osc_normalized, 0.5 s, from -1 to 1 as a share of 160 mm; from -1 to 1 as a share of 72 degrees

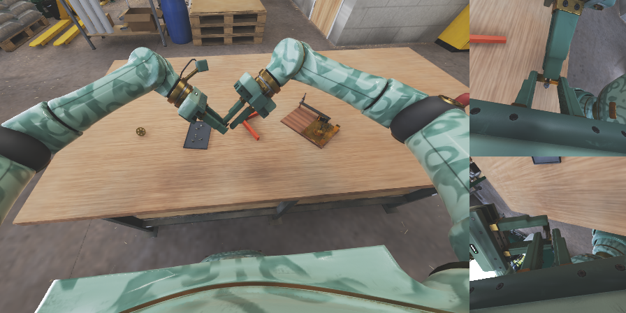R 497 -22 188, -26 72 -64, -18 -69 -70, 16. L 493 1 178, -24 -71 -66, -94 0 34, 33. Base. Camera 173 -6 511, 54 -5 -84, -9 -100 0

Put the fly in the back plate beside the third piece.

[0.000, 0.000, 0.000, 0.000, -0.003, 0.000, 1.00, -0.003, 0.000, -0.003, 0.000, 0.000, 0.000, 0.07, 0.000, 0.000, 0.000]
